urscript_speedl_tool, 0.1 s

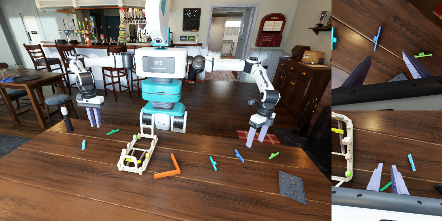R -385 465 753, 0 100 0, -98 0 19, 24. L 479 520 678, 0 100 0, 88 0 48, 92. Base. Camera 644, 0 45 89, 100 -1 0

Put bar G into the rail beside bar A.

speedl(in_tool([0.000, 0.000, 0.000, 0.00, 0.00, 0.00]), a=5) # right
rq_move(206) # right
speedl(in_tool([-0.088, 0.204, 0.004, 0.00, 0.00, 0.00]), a=5) # left
rq_move(67) # left
set_base([0.000, 0.000, 0.00])
